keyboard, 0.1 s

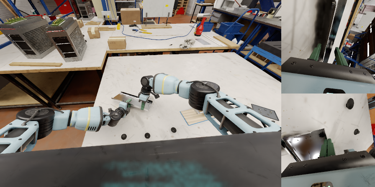R 15 589 367, -15 91 -38, -34 -41 -85, 1. L -86 602 421, 35 42 84, 16 -91 39, 44. Base. Camera 664, 0 76 65, 100 0 0

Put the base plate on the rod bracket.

R> x1 L> x40
